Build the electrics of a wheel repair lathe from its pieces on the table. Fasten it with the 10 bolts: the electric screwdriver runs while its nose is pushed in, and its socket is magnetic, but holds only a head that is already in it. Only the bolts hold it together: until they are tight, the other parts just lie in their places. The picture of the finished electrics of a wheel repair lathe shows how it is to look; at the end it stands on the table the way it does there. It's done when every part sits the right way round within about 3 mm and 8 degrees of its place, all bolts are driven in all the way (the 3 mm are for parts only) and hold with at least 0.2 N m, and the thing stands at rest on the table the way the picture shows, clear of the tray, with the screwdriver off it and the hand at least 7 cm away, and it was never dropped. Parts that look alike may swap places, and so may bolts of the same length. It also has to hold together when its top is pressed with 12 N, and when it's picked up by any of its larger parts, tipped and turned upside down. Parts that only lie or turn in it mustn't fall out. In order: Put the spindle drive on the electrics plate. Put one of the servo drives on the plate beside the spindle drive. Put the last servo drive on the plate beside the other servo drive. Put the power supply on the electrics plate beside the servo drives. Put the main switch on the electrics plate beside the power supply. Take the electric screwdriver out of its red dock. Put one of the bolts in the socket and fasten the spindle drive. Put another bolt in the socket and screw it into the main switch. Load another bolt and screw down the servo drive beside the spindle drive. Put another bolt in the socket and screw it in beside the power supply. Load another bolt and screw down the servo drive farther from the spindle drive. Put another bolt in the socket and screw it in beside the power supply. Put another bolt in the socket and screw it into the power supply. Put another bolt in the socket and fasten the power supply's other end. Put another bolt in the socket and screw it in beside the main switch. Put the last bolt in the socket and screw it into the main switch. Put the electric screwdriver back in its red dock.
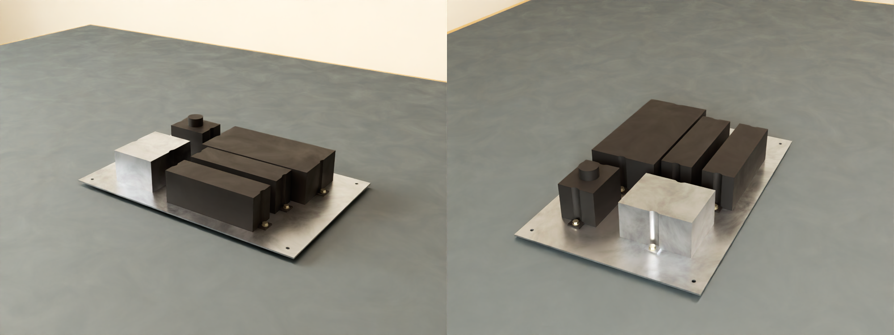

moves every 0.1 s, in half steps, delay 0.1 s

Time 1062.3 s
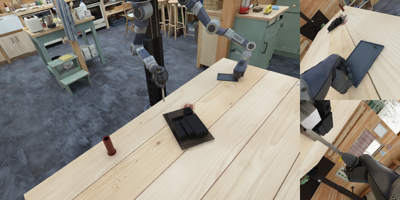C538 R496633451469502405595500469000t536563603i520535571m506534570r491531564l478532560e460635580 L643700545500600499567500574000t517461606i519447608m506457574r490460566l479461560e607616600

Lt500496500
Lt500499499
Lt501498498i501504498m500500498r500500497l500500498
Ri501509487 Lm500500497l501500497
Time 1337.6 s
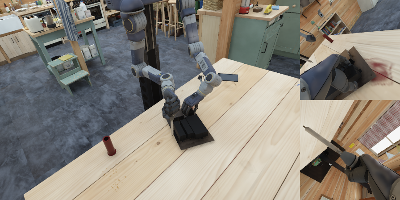C538 R499632389438500421579500438000t535563603i520537568m505536568r491533562l478538555e467640510 L540689455496600498598504519049t515485625i521421626m504421625r487421622l473419609e561627532

Lm500486500
hold
hold
Rl501499500
hold
hold
Rl502500500
hold
hold
Rr499508493
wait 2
Rl501501500
hold
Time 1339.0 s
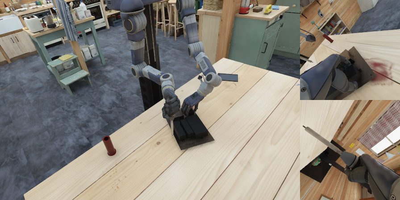C538 R499632389438500421579500438000t535563603i520537568m505536568r491534562l478537555e467640510 L540689454496600498598504519049t515485625i521421626m504421625r487421622l473419609e561627532

Ri501509492
hold
hold
hold
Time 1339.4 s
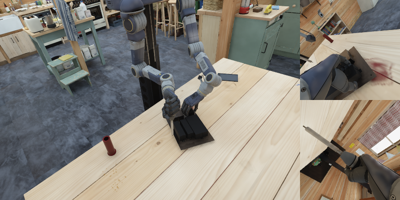C538 R499632389438500421579500438000t535564603i520537569m505536568r491534562l478538555e467640510 L540689454496600498598504519049t515485625i521421626m504421625r487421622l473419609e561627532

hold
Lm500486501
Ri500508491
Rl501500499
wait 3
Rm500507491r500508492
hold
Ri501508490
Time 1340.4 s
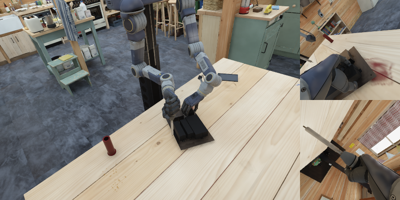C538 R499632389438500421579500438000t535564603i520537569m506536568r491534562l477537554e467640510 L540689454496600498598504519049t515485625i521421626m504421626r487421622l473419609e561627532

Rr499508492l502500500 Lm499487500
hold
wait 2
Lm500487500
Rm499508492
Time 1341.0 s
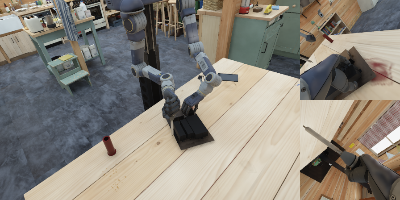C538 R499632389438500421579500438000t535564603i520537568m505536568r490534562l478538554e467640510 L540689454496600498598504519049t515485625i521421626m504421625r487421622l473419609e561627532

hold
hold
Rr498508492l501501500
hold
hold
hold
Rm500508492
hold
hold
hold
Rr499508492
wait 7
Rl502500500
Rr500508492
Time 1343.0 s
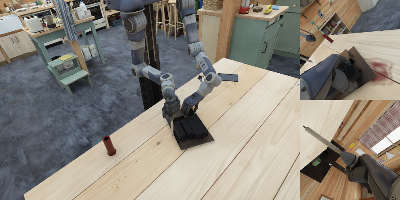C538 R499632389438500421579500438000t535564603i520537568m505536568r491534562l478537555e467640510 L540689454496600498598504519049t515485625i521421626m504421625r487421622l473419609e561627532

hold
hold
hold
Ri501508491
hold
Rr499508493
hold
hold
Rr498508492
hold
Ri501508490
hold
hold
hold
Rr499508492
hold
Rl501501500
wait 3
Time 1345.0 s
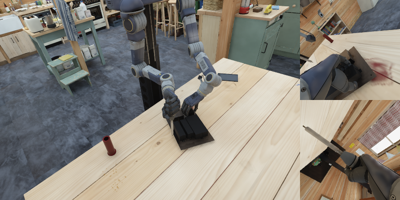C538 R499632389438500421579500438000t535564603i520537568m505536568r490534562l478538555e467640510 L540689454496600498598504519049t515485625i521421626m504421625r487421622l473419609e561627532

hold
hold
hold
L490496501
R509502515503500499500 L490482501m500486501
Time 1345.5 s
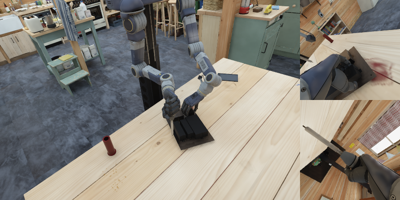C538 R499632389438500421579500438000t535564603i520537568m505536568r490534562l478538555e467640510 L540689454496600498598504519049t515485625i521421626m504421625r487421622l473419609e561627532

R526508534506498499500 L490462501
R539512550506496499500l501500499 L497448505
R545514556507498500500 L510438511500500500500m500498500
R552516560509498501500 L526440522492500502500m500510500
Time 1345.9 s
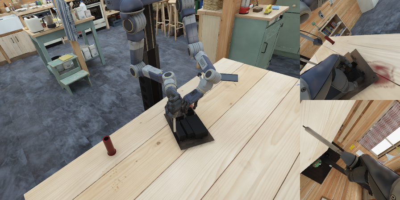C538 R504634395439502421580501439000t535564603i520537568m505536568r490534562l478538554e464640511 L539682454496600497598504519055t515485625i521421626m504408626r487421622l473419609e561627532

R558516562510496499500 L542448535479500503500m500513499
R557516563510496499500r500508492 L556456546469502504500
R554514564507498500500 L565462554465502503500m500505499
R554514564507498500500l502500500 L568464557463502505500
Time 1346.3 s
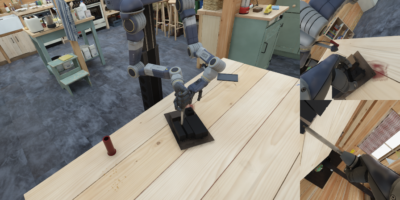C538 R517638410442507419581506442000t535564603i520537568m505536568r491534562l477537554e462640509 L549670461494598480598509517049t515485625i521421626m504420625r487421622l473419609e562635548

R553514561510496499500i500508490m500508491r499508492 L569464559463504505500
R546514554510496499500 L569464559465504503500
R539512547507498500500 L569466562465502503500
R529508536 L567472563465502503500
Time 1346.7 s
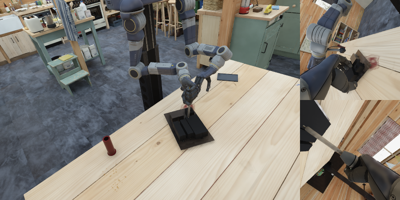C538 R527642421444511418583509445000t535564603i520537568m506536568r491534562l478537554e463640507 L563662472491590457598516512049t515485625i521421626m504421625r487421622l473419609e560638558

R523504527503500499500 L564478563465502503500
R515502517504500498500 L561484564468502505500
R511502512l501501500 L557486566472502503500
R505500508503500499500 L553490566490500501500
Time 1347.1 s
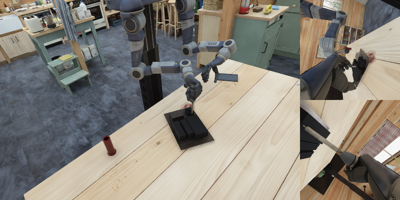C538 R533643427444513418583511445000t535564603i520537568m506536568r491534562l478537554e467640505 L578656486487573433597522505049t515485625i521421626m504421625r487421622l473419609e556640567

R501500506 L549494568511498498500
L542498561518498498500
R499498502i501508490r498508492 L531502547518498498500e525498509
L525504538516498498500e533498526
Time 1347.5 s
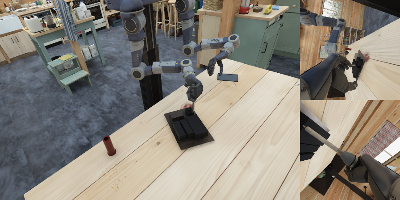C538 R534644428444513418583511445000t535564603i520537568m506536568r491534562l478538554e467640505 L588655500489577437598520508049t515485625i521421626m504421625r487421622l473419609e560640568

L523504539514498500500e532496535
L523508546516498498500e533494541
Rm500508492 L525512552517498497500e533492548
Rr499508493 L528516559518498498500e535490552
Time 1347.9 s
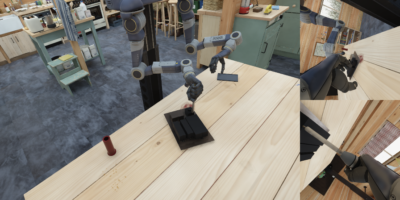C538 R534644428444513418583511445000t535564603i520537568m506536568r490534562l478538554e467640505 L594657509491584446598518511049t515485625i521421626m504421625r487421622l473419609e566639577

L527520568523498498500e535486556
R499498502 L529522576525496498500e533484560
L531524580527496496500e532480561
Rm499508492 L533524581527498496500e531476559
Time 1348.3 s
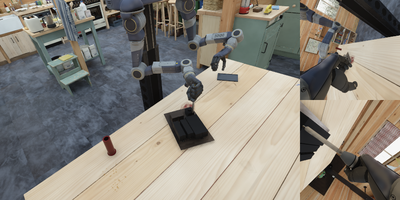C538 R534644428444513418583511445000t535564603i520537568m506536568r490534562l478538554e467641505 L601662525494592461598513516049t515485625i521421626m504421625r487421622l473419609e573635590

L535522582525498498500e532474554
L536522581525496498500e529472550
L535522578527496496500e534464553
L533522574527498496500e538454558
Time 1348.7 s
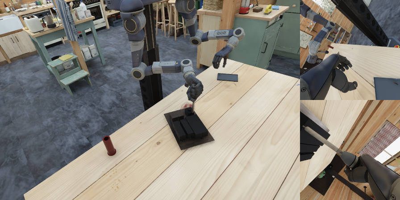C538 R534644428444513418583511445000t535564603i520537568m505536568r490534562l478538554e467640505 L609668544497598479598508521049t515485625i521421626m504421625r487421622l473419609e579629602

L528520566523498498500e539452554
L524516554518498498500e534456544
Rm500508492r500508492 L517510540514498497500e526462534
L509508530508498498500e520468525
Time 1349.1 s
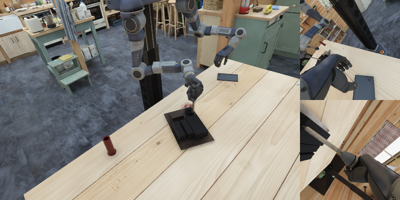C538 R534644428444513418583511445000t535564603i520537568m505536568r490534562l478538554e467640505 L616672558499600495597502523049t515485625i521421626m504421625r487421622l473419609e586619611

L505506522506500499500
Rr499508492 L503502514503500499500e511484512
L502500508503500499500
L499500504e512486508
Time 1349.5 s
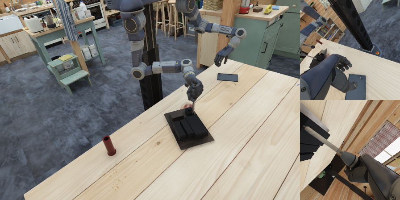C538 R534644428444513418583511445000t535564603i520537568m505536568r491534562l478538554e467640505 L617674562500600499597501524049t515485625i521421626m504421625r487421622l473419609e589616614

hold
hold
L497498501
Rl502500501
hold
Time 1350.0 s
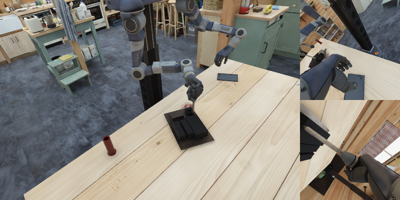C538 R534644428444513418583511445000t535564603i520537568m505536568r491534562l478538555e467641505 L617674562500600499597501524049t515485625i521421626m504421625r487421622l473419609e589614615

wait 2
Rl501500500
hold
Rr498508492
hold
Rm500508491
Rl501501499
Rr499508492
hold
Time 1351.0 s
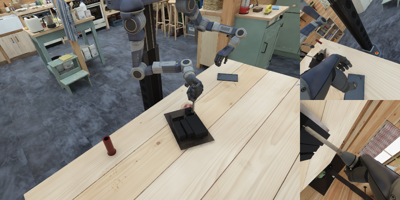C538 R534644428444513418583511445000t535564603i520537568m506536568r490534562l478538554e467641505 L617674562500600499597501524049t515485625i521421626m504421625r487421622l473419609e589614615

Ri501508491
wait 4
Rm500508492
hold
hold
Rr500508492
hold
hold
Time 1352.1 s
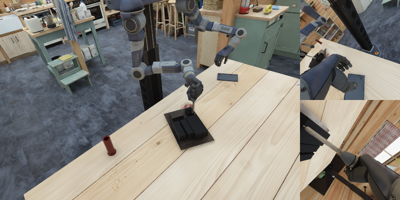C538 R534644428444513418583511445000t535564603i520537568m506536568r491534562l478538554e467641505 L617674562500600499597501524049t515485625i521421626m504421625r487421622l473419609e589614615

Rr499508492
Rl502500500
Ri501508490
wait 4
Rl501501500
hold
Rm499508492r498508492
Ri500508490
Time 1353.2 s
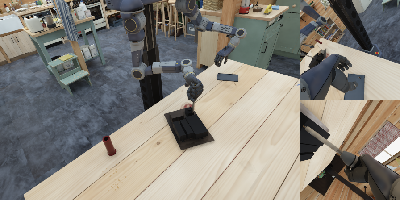C538 R534644428444513418583511445000t535564603i520537568m506536568r491534562l478538554e467641505 L617674562500600499597501524049t515485625i521421626m504421625r487421622l473419609e589614615

hold
hold
hold
hold
Rr499508492
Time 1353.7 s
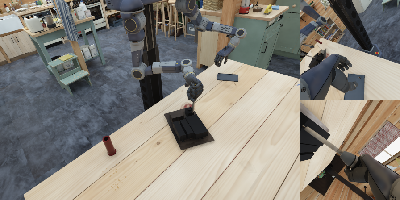C538 R534644428444513418583511445000t535564603i520537568m505536568r490534562l478538554e467641505 L617674562500600499597501524049t515485625i521421626m504421625r487421622l473419609e589614615

hold
hold
Ri501508490
Rm500508492
hold
Rr500508492
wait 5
Rr499508492
hold
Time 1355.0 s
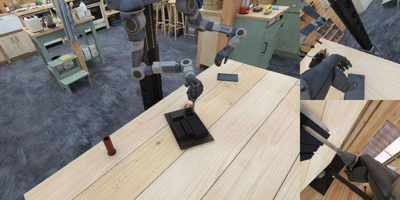C538 R534644428444513418583511445000t535564603i520537568m505536568r491534562l478538554e467641505 L617674562500600499597501524049t515485625i521421626m504421625r487421622l473419609e589614615

hold
hold
hold
hold
Rr498508492
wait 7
Rr499508493
hold
hold
Rm500508491
Rr500508492
hold
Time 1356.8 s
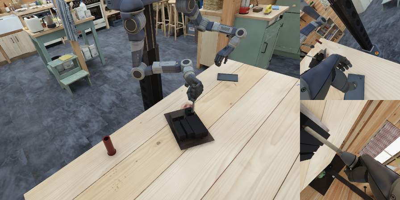C538 R534644428444513418583511445000t535564603i520537568m505536568r490534562l478538555e467641505 L617674562500600499597501524049t515485625i521421626m504421625r487421622l473419609e589614615

hold
hold
Rr499508492
hold
hold
hold
Rl501500500
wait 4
Rr498508492
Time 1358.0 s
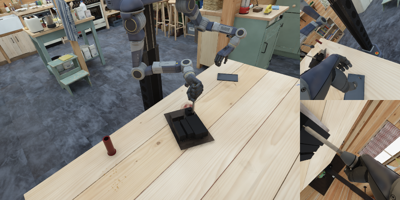C538 R534644428444513418583511445000t535564603i520537568m506536568r491534562l478537555e467641505 L617674562500600499597501524049t515485625i521421626m504421625r487421622l473419609e589614615

hold
hold
Rm500508492
Rr499508492
hold
hold
hold
Ri501508490
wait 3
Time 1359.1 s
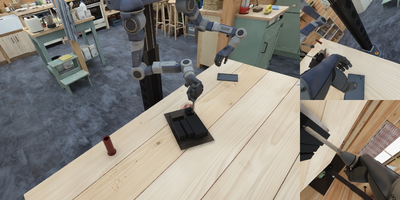C538 R534644428444513418583511445000t535564603i520537568m506536568r490534562l478537555e467641505 L617674562500600499597501524049t515485625i521421626m504421625r487421622l473419609e589614615

hold
hold
Rr500508492l501501499
hold
hold
hold
Rm499508492
hold
Rr499508492
hold
Rl502500500
hold
hold
hold
Rr498508492
Rm500508492
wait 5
Rr499508493
